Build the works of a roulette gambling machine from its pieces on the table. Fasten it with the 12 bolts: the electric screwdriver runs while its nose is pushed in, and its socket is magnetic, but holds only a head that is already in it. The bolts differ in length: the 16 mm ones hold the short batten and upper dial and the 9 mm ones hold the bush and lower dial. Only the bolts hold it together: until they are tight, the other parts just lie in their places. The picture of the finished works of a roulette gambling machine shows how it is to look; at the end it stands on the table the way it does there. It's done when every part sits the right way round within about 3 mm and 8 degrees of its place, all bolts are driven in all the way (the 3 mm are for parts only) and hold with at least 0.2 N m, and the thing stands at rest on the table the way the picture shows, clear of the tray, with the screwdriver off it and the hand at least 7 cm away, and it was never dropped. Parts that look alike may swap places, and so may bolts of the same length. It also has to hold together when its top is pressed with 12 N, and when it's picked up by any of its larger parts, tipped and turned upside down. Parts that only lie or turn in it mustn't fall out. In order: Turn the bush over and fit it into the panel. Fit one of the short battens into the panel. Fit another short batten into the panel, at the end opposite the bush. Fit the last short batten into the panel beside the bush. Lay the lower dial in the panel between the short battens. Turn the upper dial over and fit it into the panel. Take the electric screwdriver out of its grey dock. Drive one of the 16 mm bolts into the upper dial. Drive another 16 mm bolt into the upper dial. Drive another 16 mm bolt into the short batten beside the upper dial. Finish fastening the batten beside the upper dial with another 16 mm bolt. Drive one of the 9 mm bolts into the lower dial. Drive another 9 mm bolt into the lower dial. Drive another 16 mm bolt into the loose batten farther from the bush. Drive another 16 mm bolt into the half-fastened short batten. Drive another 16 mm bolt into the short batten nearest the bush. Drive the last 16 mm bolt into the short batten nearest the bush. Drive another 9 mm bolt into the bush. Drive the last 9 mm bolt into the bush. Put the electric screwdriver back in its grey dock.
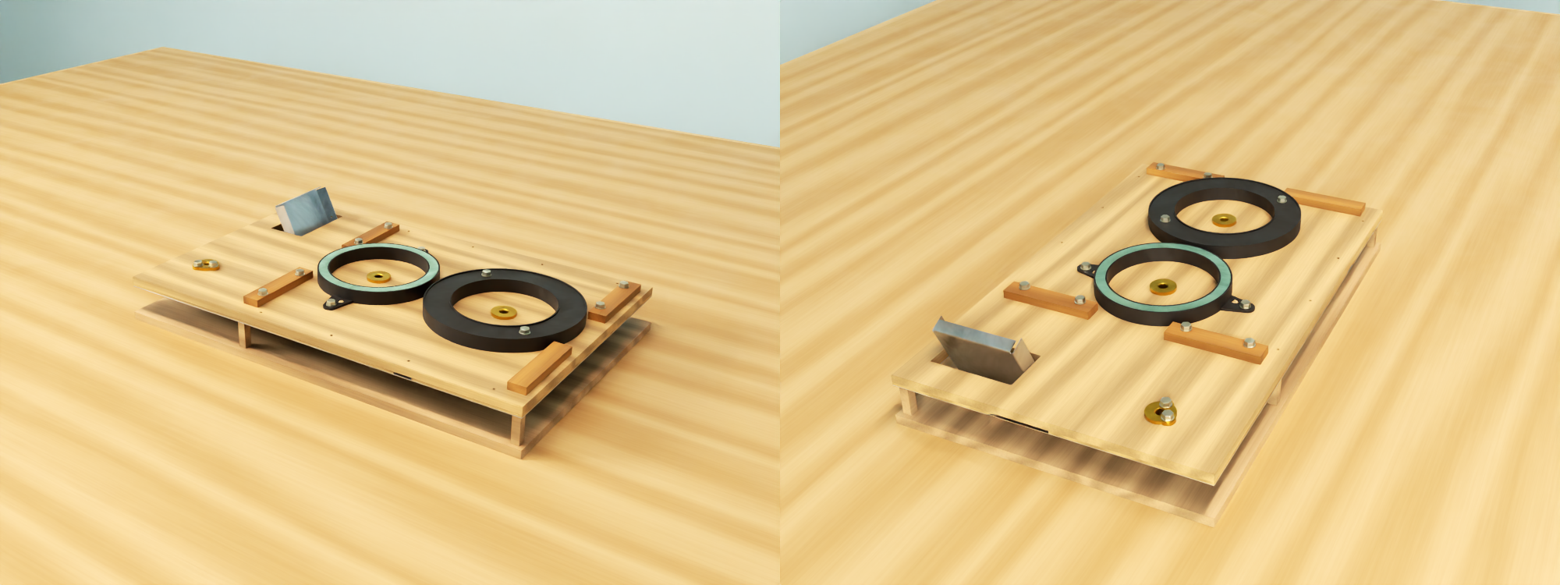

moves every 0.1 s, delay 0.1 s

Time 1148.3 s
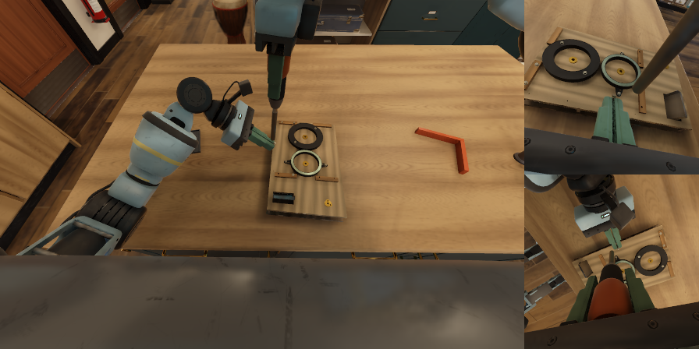C559 R502548331498600500526501597037e568511299 L503593333584551482482495402002e422593280

R480487519 L479485510495512472500
R487494512 L482487507496509477500
R494500506 L488491505497506484500
R498503502 L493494503498504491500
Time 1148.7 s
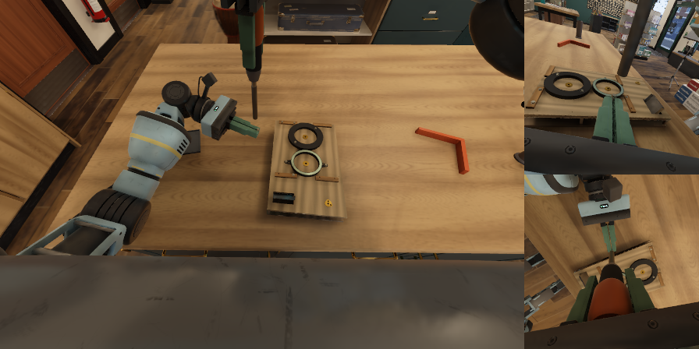C559 R494543338498600500526500597037e557510298 L495587337593513465465499406002e426591282

L497498501499502496500
hold
hold
hold
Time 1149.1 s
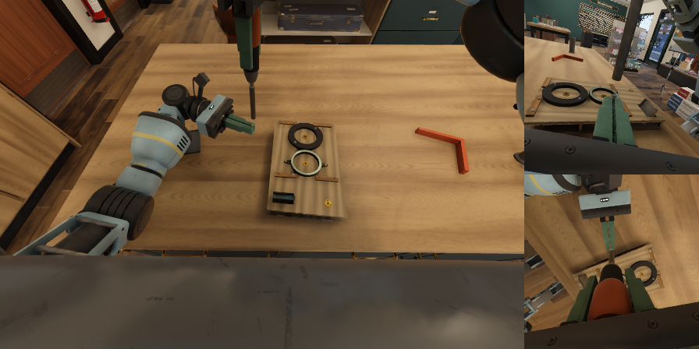C559 R494544338498600500526500597037e557510298 L493586338593508463463500407002e427590283

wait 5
L500499500
L500498500
L500496501
L500495501
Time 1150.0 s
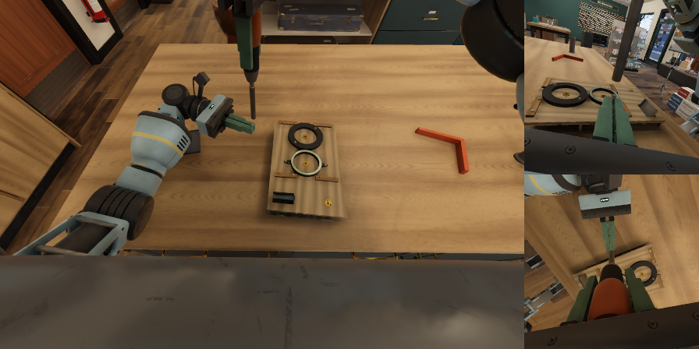C559 R494544338498600500526500597037e557510298 L493585338593508463463500407002e426590283

L501494500
L501493500
L501493500
L501494500
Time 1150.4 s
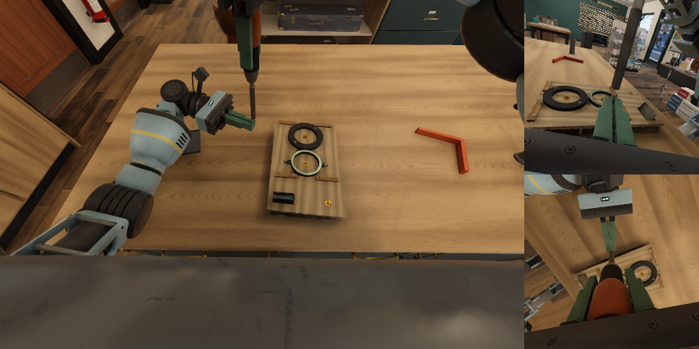C559 R494544338498600500526500597037e557510298 L494582338592508463463500407002e427589284

L501495501
hold
hold
hold
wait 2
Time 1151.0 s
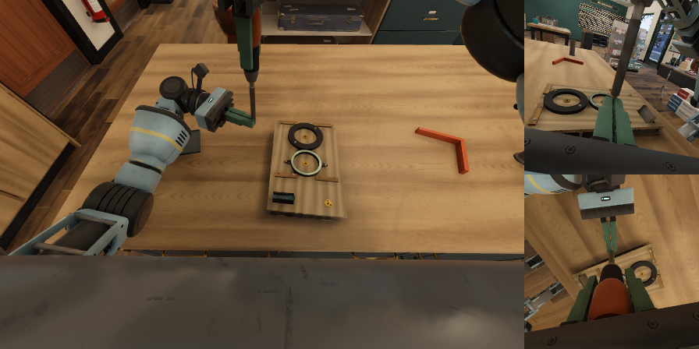C559 R494544338498600500526500597037e557510298 L494581338593508463463500407002e427589284

hold
L501499499
L501498499
L500496499
L500494499
L500492499
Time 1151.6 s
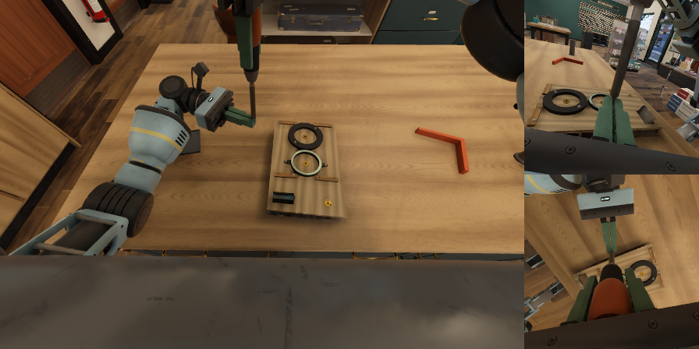C559 R494543338498600500526501597037e557510298 L494580338592508463463499407002e426589284

L501491499
hold
hold
L500500500
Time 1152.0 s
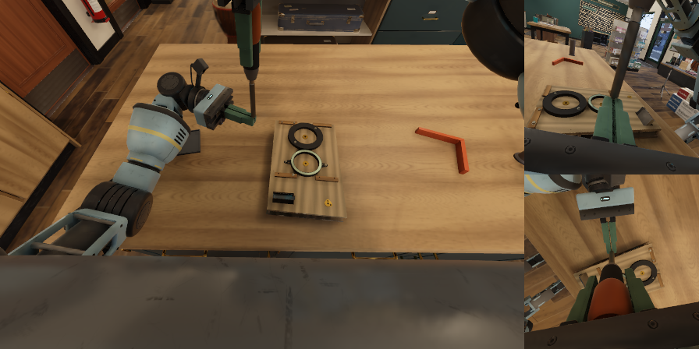C559 R494543338498600500526500597037e557509298 L494578338592508463463500407002e426589285

L500504500
L500504499
L500502499
hold
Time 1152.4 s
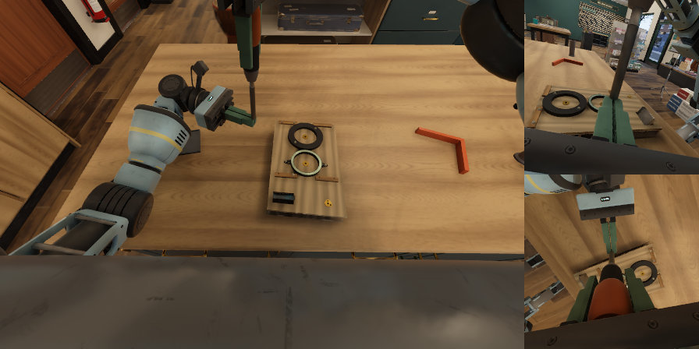C559 R494544338498600500526501597037e557510298 L494580338593508463463500407002e427589284

hold
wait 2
L500500500500500500514
L500500500500500500509
R500501500
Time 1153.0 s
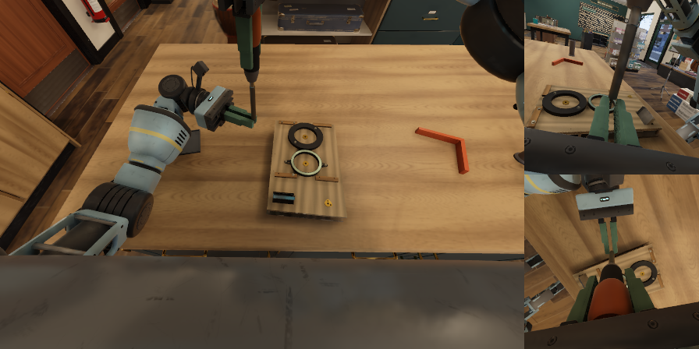C559 R494544338498600500526500597037e557510298 L494580338593508463463500407014e427589284

R500499500
R500497500 L498500500
R499495500501500500500 L495500502
R499493499 L492500503
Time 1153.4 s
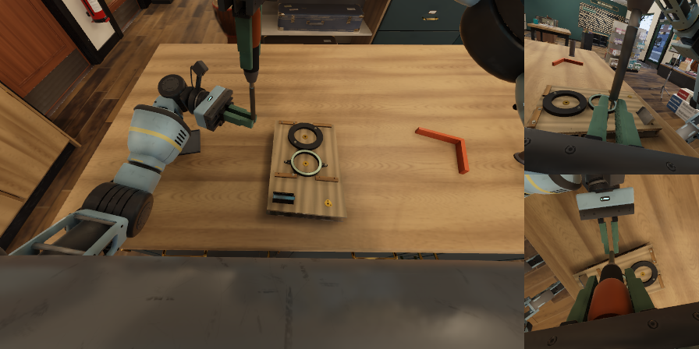C559 R493543338498600501526500597037e557510298 L493580338593508463463500407011e426589284

R499491499 L491499504501500501500
R501492497 L487501505504501503503
R505494494 L479505506508502506500
R509499490 L470509506514503511497
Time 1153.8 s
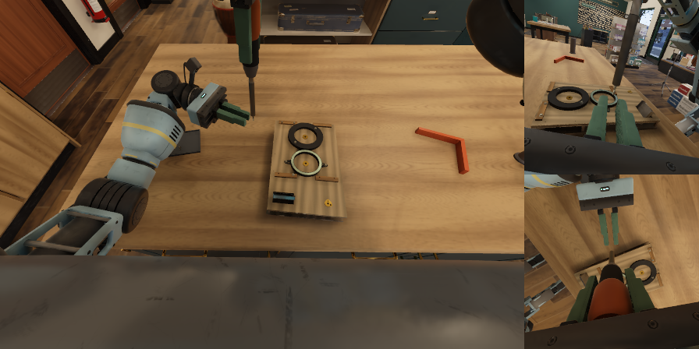C559 R494541337498600501526500597037e558508298 L487581340591514462461504408014e423586286

R512506487 L462512507520505516500e473477508
R513511485 L457515507524508519500e465469508
R512513483 L453517507526511521500e463467506
R511515482 L452517507526513522500e466468504
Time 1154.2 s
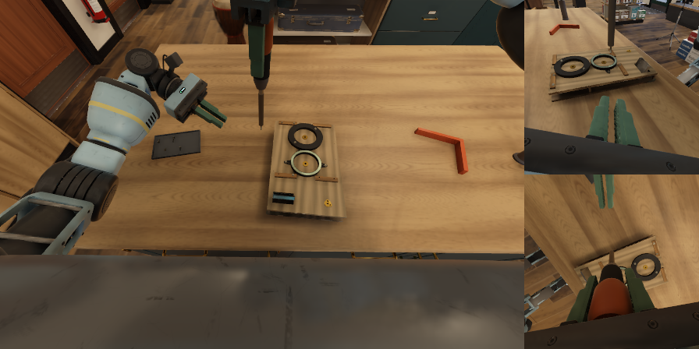C559 R499546331497600501526500597037e568511298 L468587343578551464448522418009e409574289

R513516482 L452516509525514523500
R515517483 L451516511524516523500e477471501
R515517483 L451517510522517524500
R514517483 L450517509520518524500
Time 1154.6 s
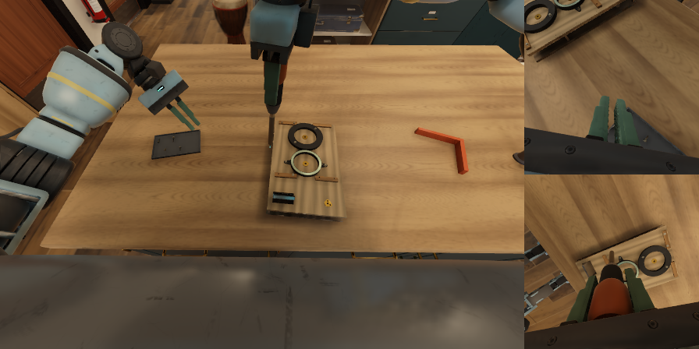C559 R506553323497600501526500597037e578515298 L447594347545585475422524442009e398562289

R513517483 L451517508518520525500e484486496
R511516486 L452514510516520525500
R507514490 L454513511513519525500
R504511493 L459513511511517522500
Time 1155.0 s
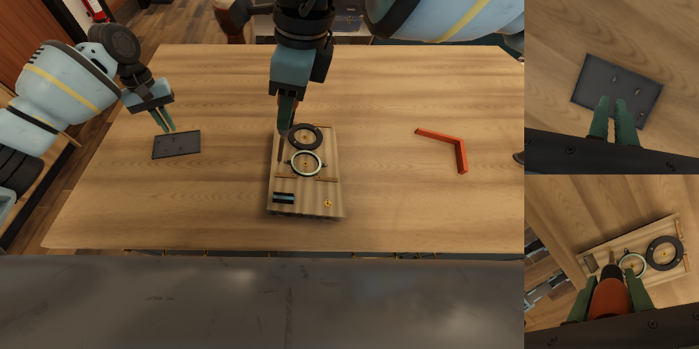C559 R510561317497600501526500597037e585519298 L425601351504599489404501472009e392558287

R503508496 L468513508508513517500
R501506497 L478514504505508511500
R500504498 L489514502502504505500
R499503500e501498499 L495512500
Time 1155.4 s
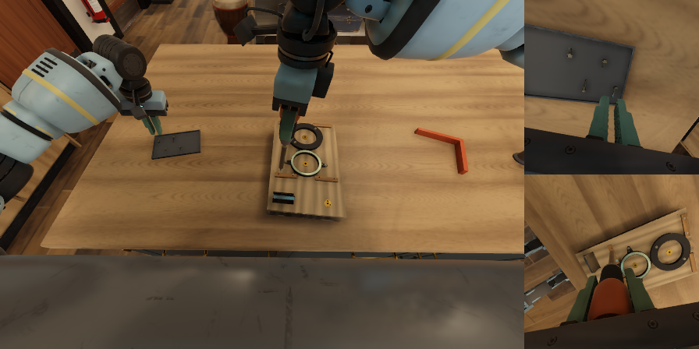C559 R511564316498600501526500596037e587521298 L415607354485599498402485486009e389558285

L499509500500500501500e499502499
L499505500
hold
hold
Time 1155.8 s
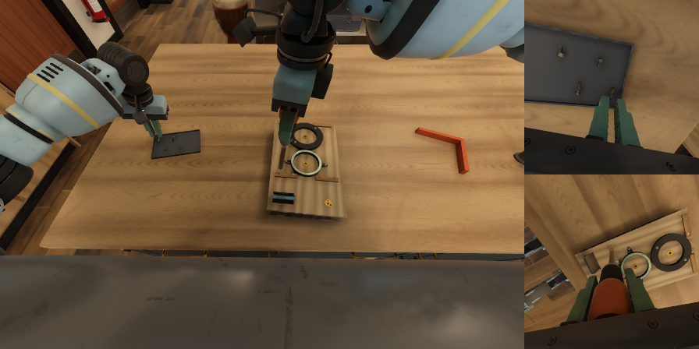C559 R511564316498600501526500597037e587519297 L414609353484599498402484486009e389558285

hold
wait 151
R500500500 L500502499
R500501500 L500504499
R500503500 L500505499500501500500
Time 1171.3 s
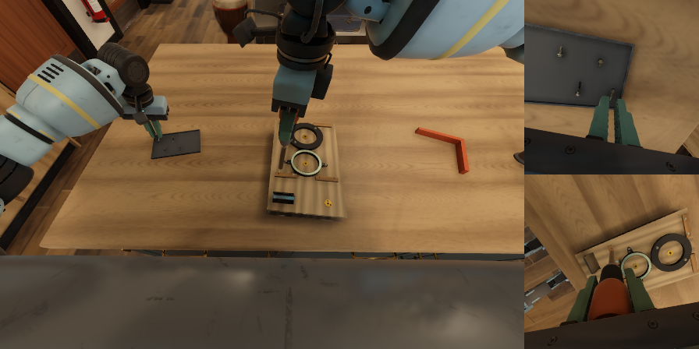C559 R511564316498600501526500597037e587519297 L414610353484599498402484486009e389559285

R499504500 L500506499
R499504500 L500506499
R499503501 L500506499
L500504499
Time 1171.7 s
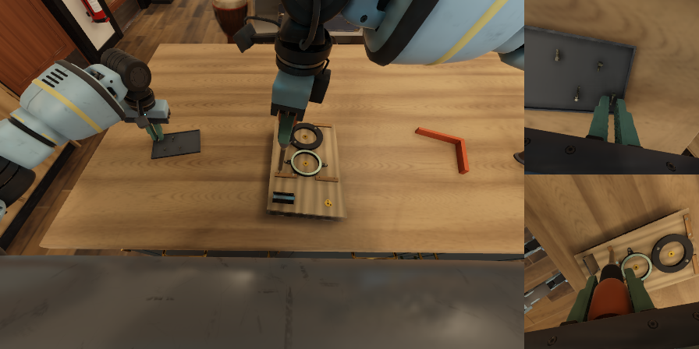C559 R510566316498600501526500597037e586520298 L414612353484599498402484487009e389560285

R499500500 L500502500
hold
hold
hold
L500501500500500500503
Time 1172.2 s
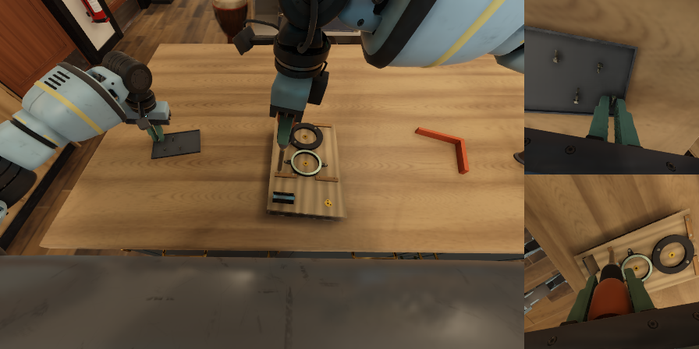C559 R510567316498600501526500597037e586521298 L415613353485599498402484487009e389560285

L500501500500500500503
L501502500500500499495
hold
hold
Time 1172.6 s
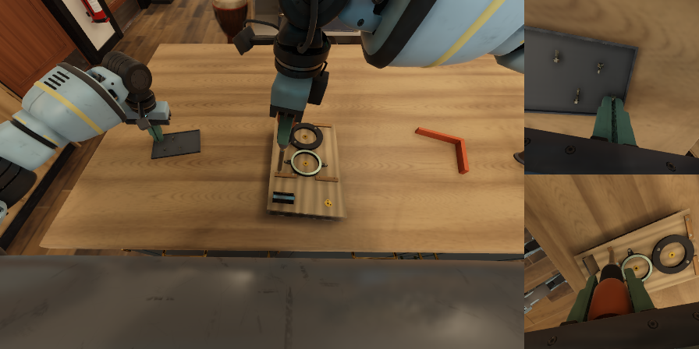C559 R510567316498600501526500597037e586521298 L415613353485599498402485486003e389560285

hold
L500502500
L501502500500500497500
L501502500501500493500
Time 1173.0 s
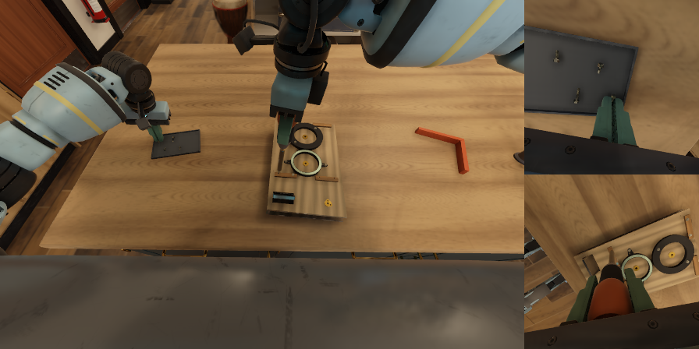C559 R510567316498600501526500597037e586521298 L415613353487599498402487486003e389560284

L501503500501500490500
L501502500501500490500
L501502500501500493500
hold
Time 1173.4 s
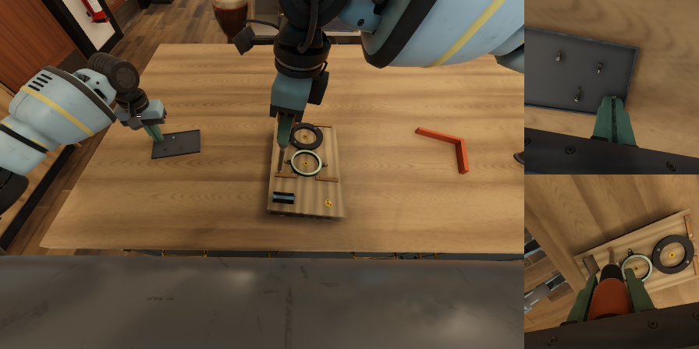C559 R510567316498600501526500597037e586521298 L415614353500600500401500486003e386561282

hold
L501502500500500500495
hold
hold
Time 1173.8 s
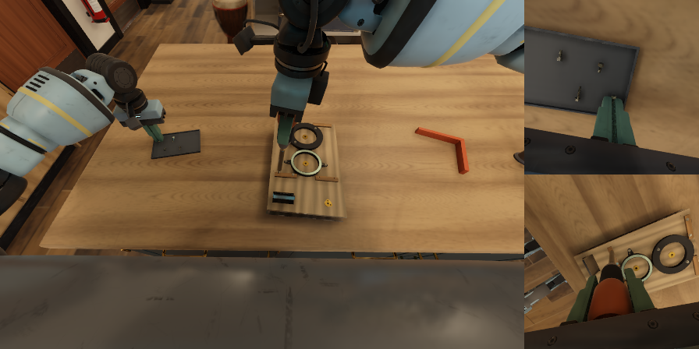C559 R510567316498600501526500597037e586521298 L415614353500600500401500486002e386561282

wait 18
R500500500
R500502500
R500504500
R500503500
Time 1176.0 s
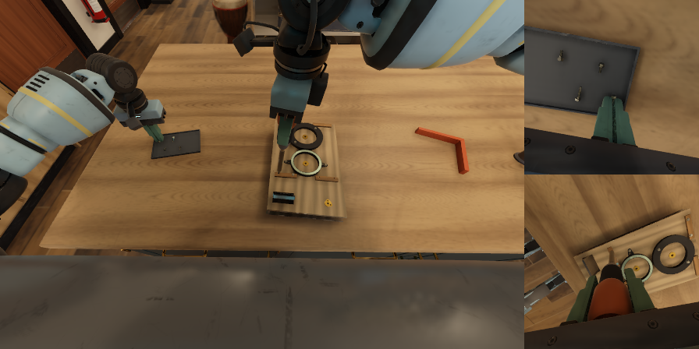C559 R510568316497600501526500597037e586521298 L415614353500600500401500486002e386561282

hold
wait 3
R500500500
R500501500
R500503500
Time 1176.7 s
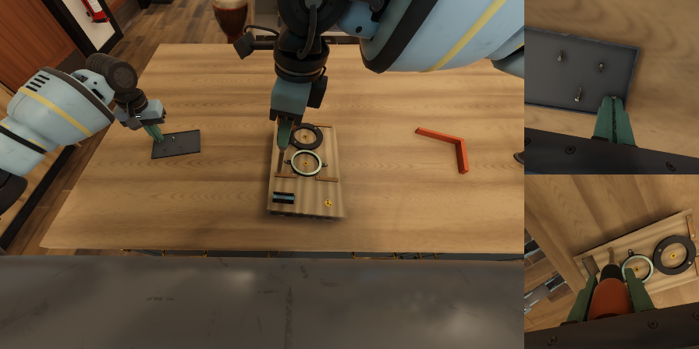C559 R510568316497600501526500597037e586522298 L415614353500600500401500486002e386561282

R500505500
R500505500
R500505500
hold
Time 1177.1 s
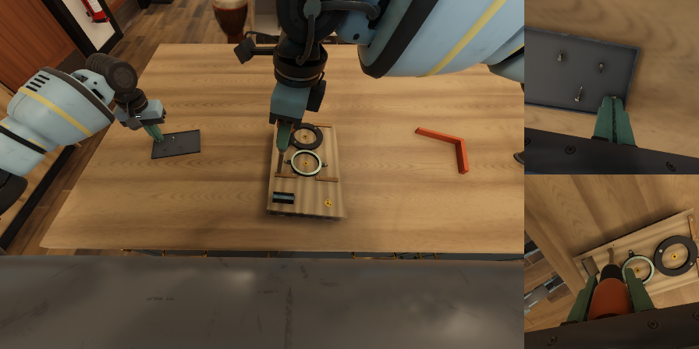C559 R510570316497600501526500597037e586523298 L415614353500600500401500486002e386561282

R500504500
R500504500
hold
R501504500
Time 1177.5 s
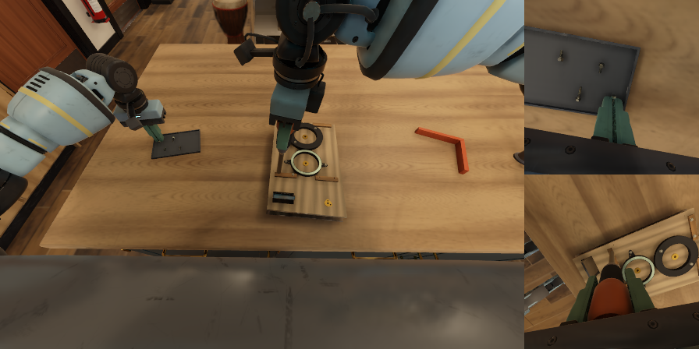C559 R510570316497600501526500597037e586523298 L415614353500600500401500486002e386561282

hold
R500505500
hold
hold
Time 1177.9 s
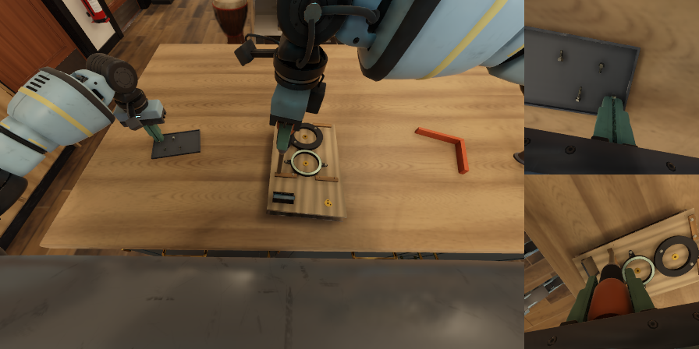C559 R510571316497600501526500597037e587523298 L415614353500600500401500486002e386561282

hold
hold
Re499524504
hold
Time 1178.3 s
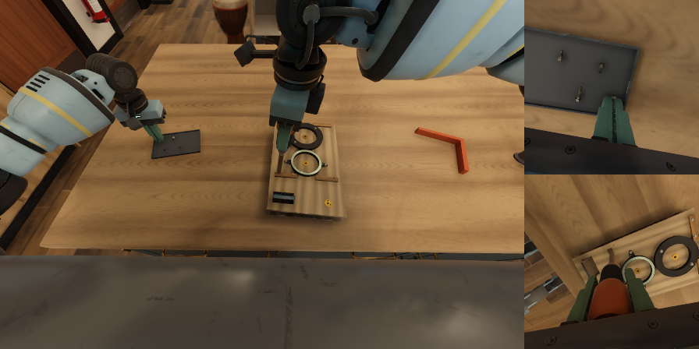C559 R510571316497600501526499597037e586526299 L415614353500600500401500486002e386562282

hold
hold
hold
R500504500 L500500500
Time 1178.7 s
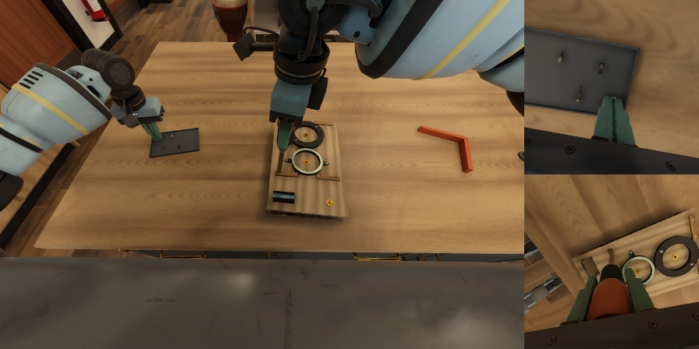C559 R512568314497600501527499596037e587526296 L417611352500600500401500488002e386560281

R500505500 L500496500
L500493501
L501491501
L507490499500497499500
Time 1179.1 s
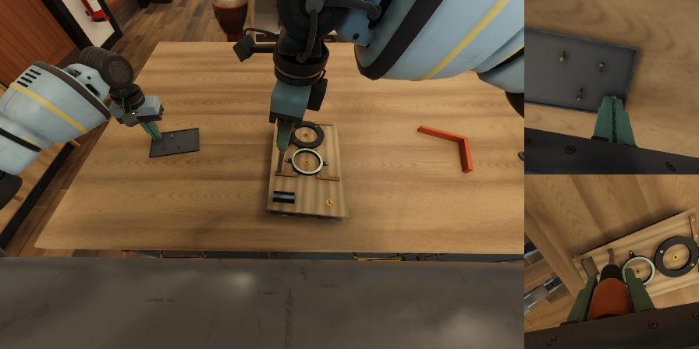C559 R512569314497600501527500596037e587526296 L417609352500600500401500488002e386559282

L516489497499493497500
R501505500 L528490494499489494500
L540492492499484491500
L549494490497480490500
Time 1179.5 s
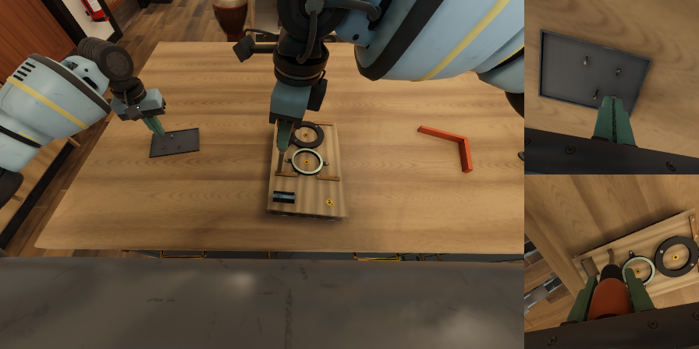C559 R512569314497600501527499596037e588526296 L426604350507600500404507475002e388561283

L554495489496477489500e511509505
R500504500 L556495488496477489500
R500504500 L555494489495477488500
L556494489493477488500
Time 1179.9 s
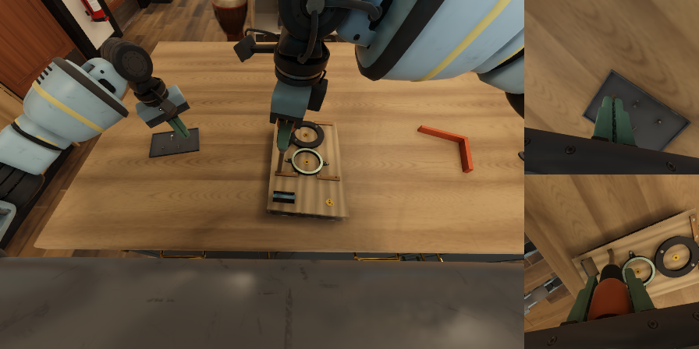C559 R511569314497600501527500596037e587526296 L450602345523597500420519443002e394565285

L554496488492478489500
L553497488492478489500
R500505500 L554498488491478488500
L553496489490479488500e520513503
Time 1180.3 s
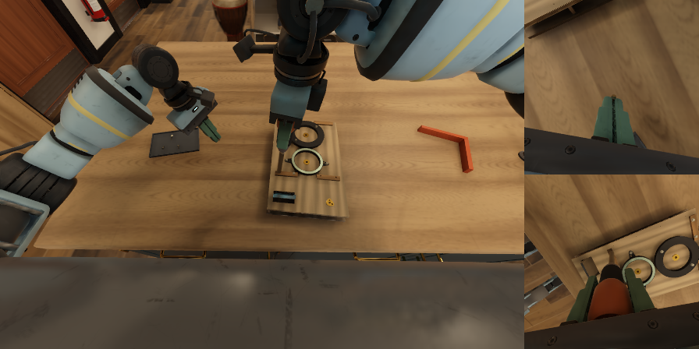C559 R511569314497600501527500596037e587526296 L474600340539592499448522418002e403572287

L554496488489479489500
L554495488488479489500
L554494490488480489500
R501504500 L547496493489483490500
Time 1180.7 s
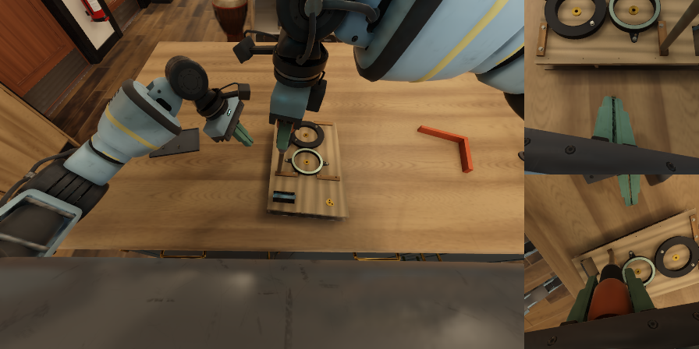C559 R511569314497600501527499596037e587526296 L498598335555584499479512403002e414578288

L537501494490487492500
R500505500 L525507496493491494500
L513511497497495497500
L505512498499497498500
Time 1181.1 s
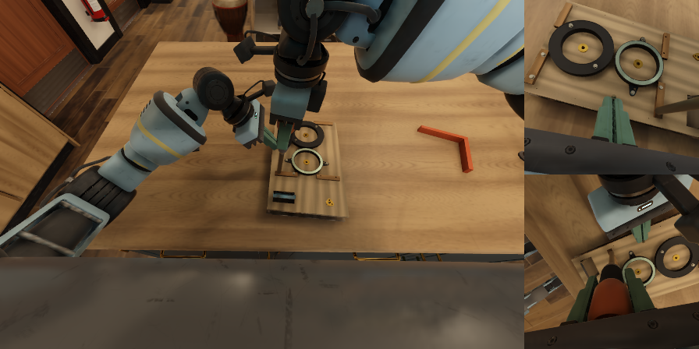C559 R511569314497600501527500596037e587526296 L512599332564577499498500400002e421583287

L501510499
L500507500500500500500
L500505500
L499506500
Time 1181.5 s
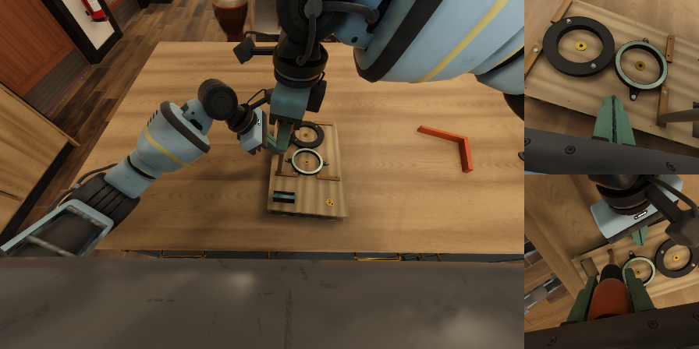C559 R511569314498600501527499596037e587526296 L513602332565576500499500400002e421585286

hold
R501505500
hold
hold
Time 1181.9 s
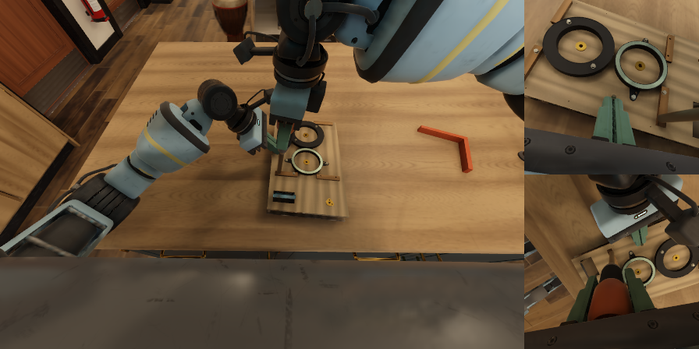C559 R512570314497600501527499596037e588527296 L513602332565576500499500400002e421585286

hold
R500501501
R500496501
R500493500
R500491500
